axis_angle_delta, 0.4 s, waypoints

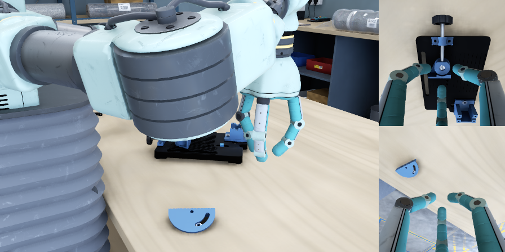R 406 -404 199, 0 0 -100, 18 -98 0, 26, tips 0 -21 147, 18 11 146, -18 11 146. L 481 44 75, -4 3 -100, 11 99 2, 47, tips 0 32 146, 28 -16 147, -27 -16 146. Base. Camera 47 -841 438, 43 84 -34, 89 -46 -1

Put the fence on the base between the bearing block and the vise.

right position: 0.0 0.0 0.0; gripper: 2.6; index: 0.0 0.0 -0.1; middle: 0.1 0.0 0.0
left position: 0.1 0.0 1.0; rotation: 0.28 0.93 0.23 0.1; gripper: 4.8; thumb: 0.0 0.0 0.0; index: 0.0 0.0 0.0; middle: 0.0 0.0 0.0
base: 0.0 0.0 0.0
